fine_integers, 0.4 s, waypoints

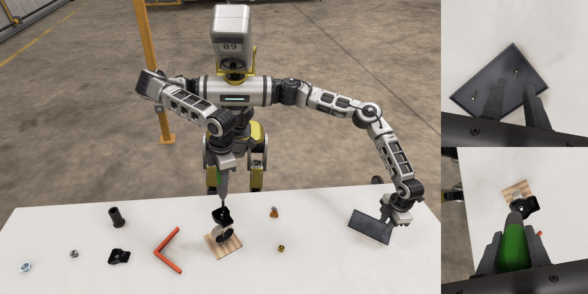R 478 -25 342, 1 0 -100, 93 38 1, 30. L 421 589 46, 0 0 -100, 99 11 0, 26. Base. Camera 1024 25 944, -75 -7 -65, -7 100 -3
47787,-2518,34214,17483,26023,27,3030,42056,58883,4620,20973,23310,-14,2597,0,0,0

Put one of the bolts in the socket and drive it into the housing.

47736,-2475,34042,17486,26007,30,89,42044,58882,4632,20971,23308,-11,2597,1,4,0
